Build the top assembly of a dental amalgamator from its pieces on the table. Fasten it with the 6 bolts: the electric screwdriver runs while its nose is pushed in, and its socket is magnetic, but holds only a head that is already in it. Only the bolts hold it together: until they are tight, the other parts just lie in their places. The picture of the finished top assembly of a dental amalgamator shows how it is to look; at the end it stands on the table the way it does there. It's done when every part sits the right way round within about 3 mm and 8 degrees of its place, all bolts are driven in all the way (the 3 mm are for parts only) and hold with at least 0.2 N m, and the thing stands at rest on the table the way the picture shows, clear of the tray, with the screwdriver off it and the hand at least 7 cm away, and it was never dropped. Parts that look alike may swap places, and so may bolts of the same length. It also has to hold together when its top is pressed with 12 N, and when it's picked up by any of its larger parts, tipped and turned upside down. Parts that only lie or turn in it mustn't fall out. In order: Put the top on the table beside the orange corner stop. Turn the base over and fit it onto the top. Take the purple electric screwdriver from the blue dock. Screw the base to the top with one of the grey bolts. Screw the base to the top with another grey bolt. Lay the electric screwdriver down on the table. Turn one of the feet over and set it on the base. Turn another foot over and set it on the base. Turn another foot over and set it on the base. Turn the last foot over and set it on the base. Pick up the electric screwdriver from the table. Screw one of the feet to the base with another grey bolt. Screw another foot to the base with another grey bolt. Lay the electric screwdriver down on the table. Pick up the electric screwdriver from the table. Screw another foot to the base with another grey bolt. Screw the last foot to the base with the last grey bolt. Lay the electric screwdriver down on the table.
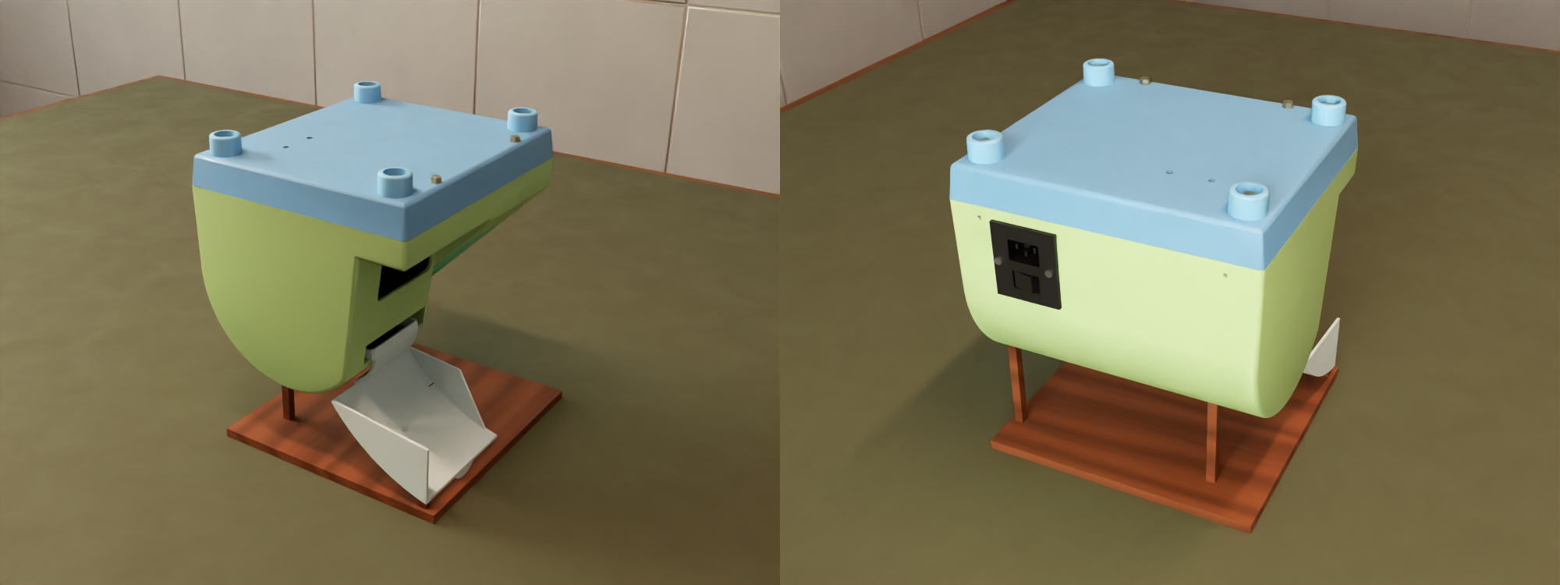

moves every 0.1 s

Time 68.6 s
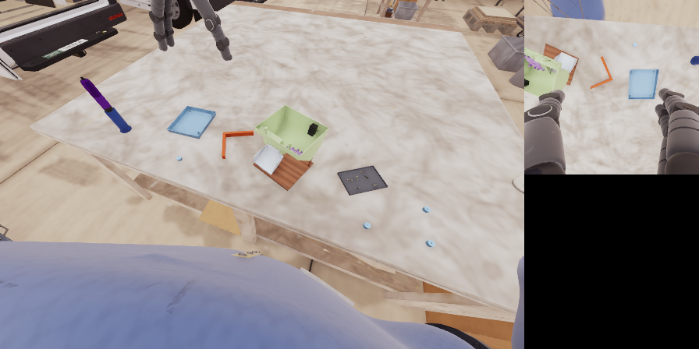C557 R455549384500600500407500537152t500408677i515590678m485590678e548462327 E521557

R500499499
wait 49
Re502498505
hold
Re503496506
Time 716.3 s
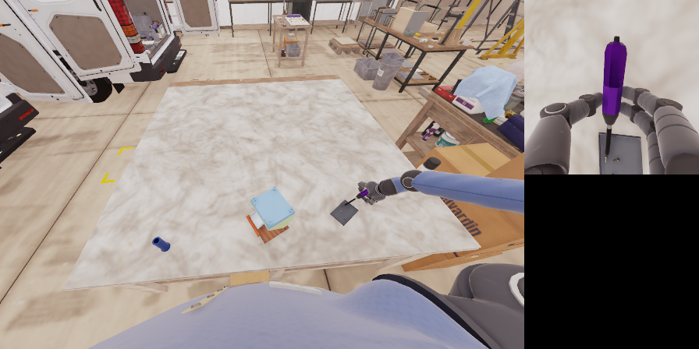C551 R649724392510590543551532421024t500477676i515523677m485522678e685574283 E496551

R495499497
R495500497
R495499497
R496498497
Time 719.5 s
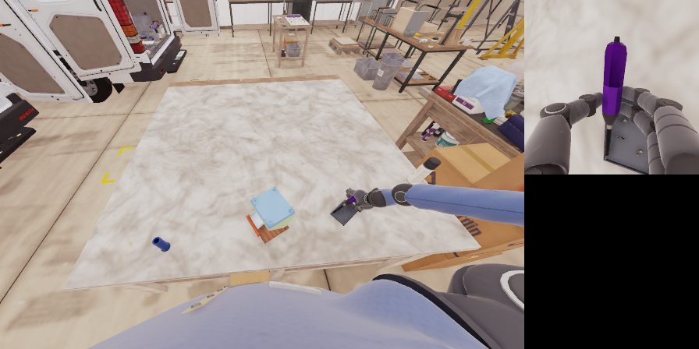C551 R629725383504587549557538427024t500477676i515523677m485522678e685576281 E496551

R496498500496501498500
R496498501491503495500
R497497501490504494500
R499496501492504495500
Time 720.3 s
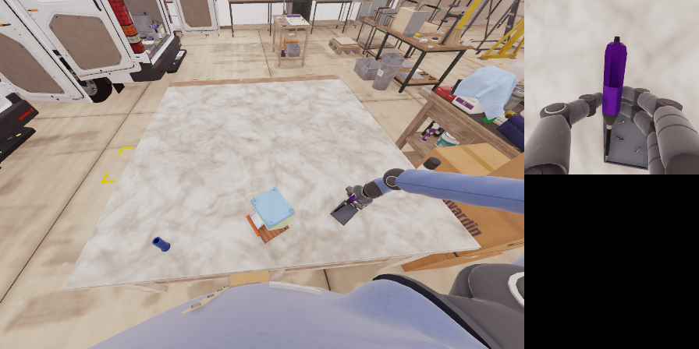C551 R631724384513592536555524420024t500477676i515523677m485522678e683578289 E496551

R502496501
Re499498504
hold
hold
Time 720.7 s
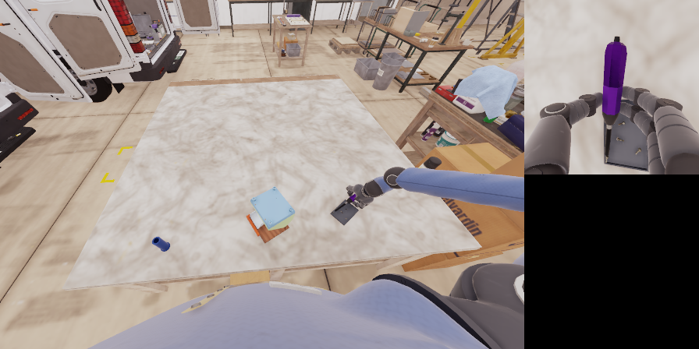C551 R631723385513592536555523420024t500477676i515523677m485522678e683576289 E496551

hold
hold
hold
hold
Ri500477491
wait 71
R499498498501501500500
R499498496502501500500
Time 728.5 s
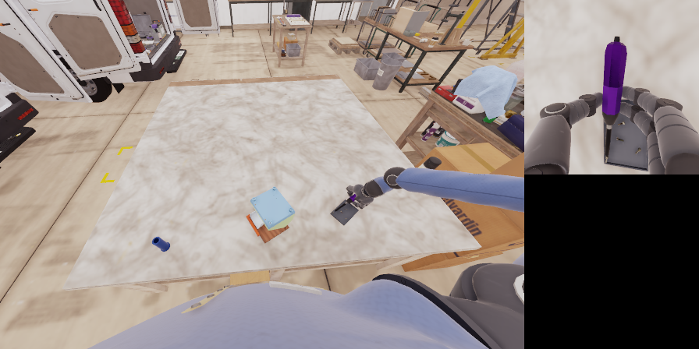C551 R631723384513592536555524420024t500477676i515523677m485522678e683576289 E496551

R499499494504501501500
R499499493505501502500
R500500492506501502500
R499500493506501502500
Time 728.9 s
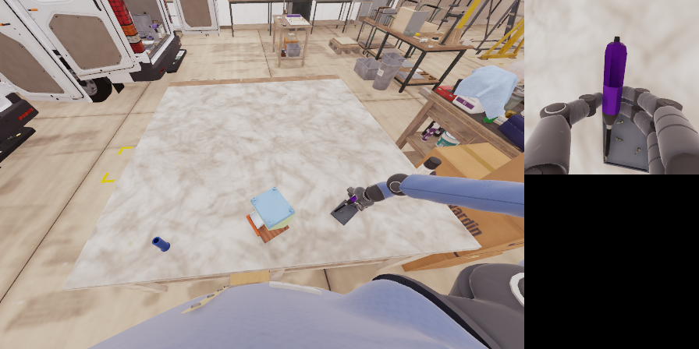C551 R631723382512590542553530421024t500477676i515523677m485522678e684576285 E496551

R498500495504501501500
R497499496
R496498497m500475490
R496497498501500500500
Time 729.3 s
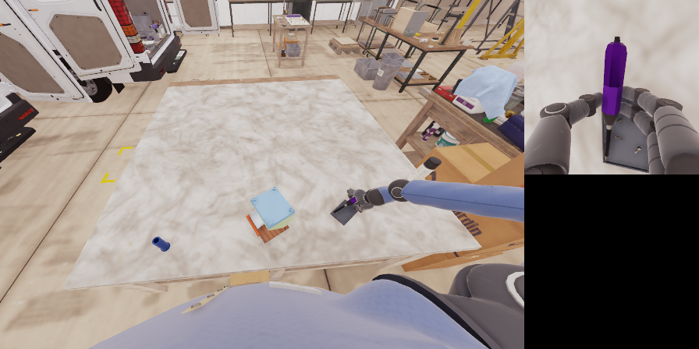C551 R630724381511589544552533421024t500477676i515523677m485522678e685576283 E496551

R497497498
hold
R498498497503499501500
R498499497506498503500
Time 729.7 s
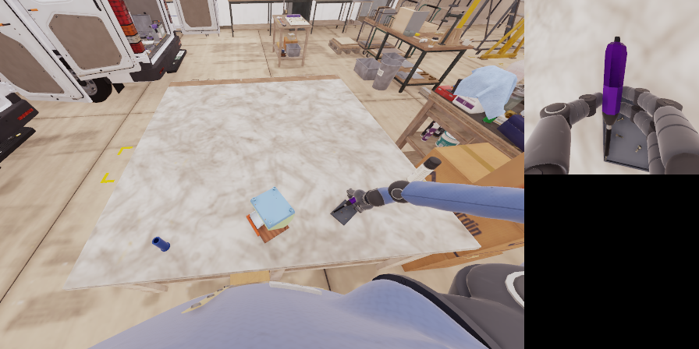C551 R630724381510588546552535422024t500477676i515523677m485522678e685576282 E496551

hold
R498498498500500499500
R497497500495501497500
R496497501491503495500
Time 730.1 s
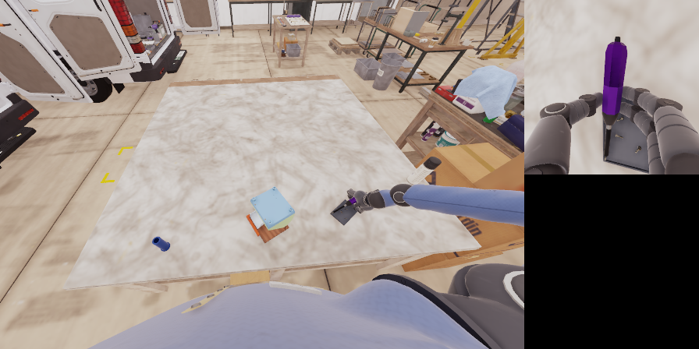C551 R629724381510588547552536422024t500477676i515523677m485522678e685576282 E496551

R498497501490504495500
R499496501492503496500
R502495501495502497500
R505494501
